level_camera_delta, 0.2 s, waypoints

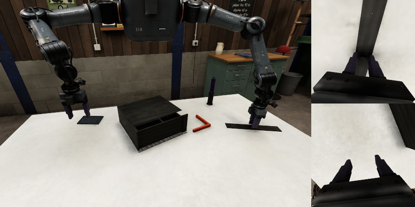R -368 372 608, 0 100 1, 100 -1 9, 68. L 591 556 767, 0 100 0, -15 0 -99, 34. Base. Camera 581, -1 46 89, 100 2 0

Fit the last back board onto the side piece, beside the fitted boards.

R500499500 L499506500500500500500 B500500500
